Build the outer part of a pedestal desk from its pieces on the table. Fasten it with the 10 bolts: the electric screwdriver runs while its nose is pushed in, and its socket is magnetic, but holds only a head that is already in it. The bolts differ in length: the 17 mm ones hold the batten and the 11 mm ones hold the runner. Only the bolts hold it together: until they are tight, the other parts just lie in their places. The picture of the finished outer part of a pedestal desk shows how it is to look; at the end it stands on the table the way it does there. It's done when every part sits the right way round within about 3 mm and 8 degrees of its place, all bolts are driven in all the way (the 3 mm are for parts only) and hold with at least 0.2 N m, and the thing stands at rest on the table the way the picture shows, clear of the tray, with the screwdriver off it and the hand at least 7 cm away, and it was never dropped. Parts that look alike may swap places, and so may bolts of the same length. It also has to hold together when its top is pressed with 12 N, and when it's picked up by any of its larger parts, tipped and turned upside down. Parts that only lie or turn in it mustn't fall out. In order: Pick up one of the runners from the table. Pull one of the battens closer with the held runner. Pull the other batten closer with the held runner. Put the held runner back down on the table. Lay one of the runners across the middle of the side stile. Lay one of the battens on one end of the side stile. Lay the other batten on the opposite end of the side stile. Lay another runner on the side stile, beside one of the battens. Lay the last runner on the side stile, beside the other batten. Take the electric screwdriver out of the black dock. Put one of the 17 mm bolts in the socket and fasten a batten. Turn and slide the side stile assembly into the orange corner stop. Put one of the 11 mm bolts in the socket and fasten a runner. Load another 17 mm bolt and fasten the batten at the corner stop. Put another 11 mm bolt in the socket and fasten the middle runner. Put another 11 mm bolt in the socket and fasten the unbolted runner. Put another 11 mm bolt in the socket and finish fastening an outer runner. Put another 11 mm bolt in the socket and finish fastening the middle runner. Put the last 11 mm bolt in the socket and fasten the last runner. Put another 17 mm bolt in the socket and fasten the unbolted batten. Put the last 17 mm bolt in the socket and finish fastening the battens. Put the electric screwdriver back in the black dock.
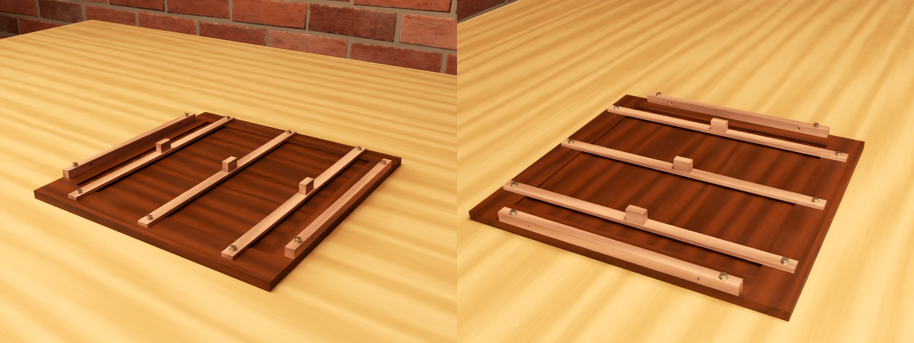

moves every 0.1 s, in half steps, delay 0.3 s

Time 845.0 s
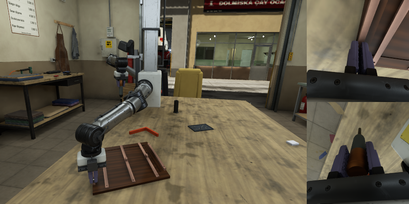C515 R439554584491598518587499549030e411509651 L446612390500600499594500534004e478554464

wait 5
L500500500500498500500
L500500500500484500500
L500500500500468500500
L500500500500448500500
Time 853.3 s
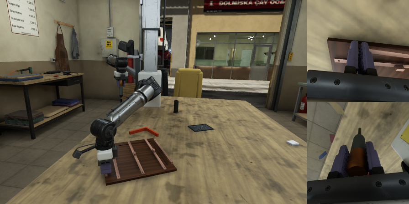C515 R439554584491598518587499549030e411509651 L454612402501600500472500596005e496538466

hold
hold
hold
hold
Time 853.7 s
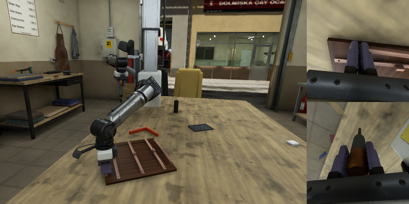C515 R439554584491598518587499549030e411509651 L454612402501600500472500596005e496538467

hold
hold
hold
hold
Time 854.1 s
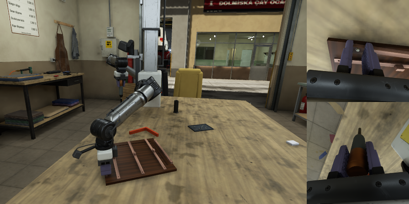C515 R439554584491598518587499549030e411509651 L454612402501600500472500596020e496538467

L500498500
L500492500500502500500
L500484500500508500504
L501474499500520500500
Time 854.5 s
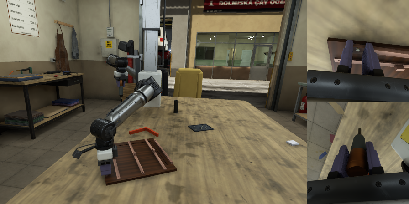C515 R439554584491598518587499549030e411509651 L454612402501600500472500596020e496538467

L501468499501534501508
L501468499501546501500
L500472500500550500500
L500480500500540500500
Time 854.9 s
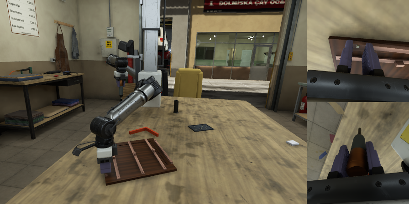C515 R439554584491598518587499549030e411509651 L455608402501600500482500598028e497536467

L500486500500526500500
L500494500500512500500
L500498500500504500505
hold
